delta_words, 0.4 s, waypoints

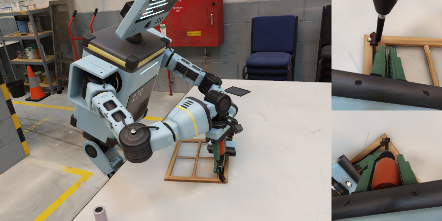R 128 625 929, 0 100 0, -59 0 -81, 38. L 123 729 970, -33 56 -76, -92 0 40, 7. Base. Camera 755, -5 42 91, 99 11 0

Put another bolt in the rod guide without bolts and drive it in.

R down 1 near 1 tipaway 0 close 38 L down 5 away 1 tipaway 1 open 1 B500500500
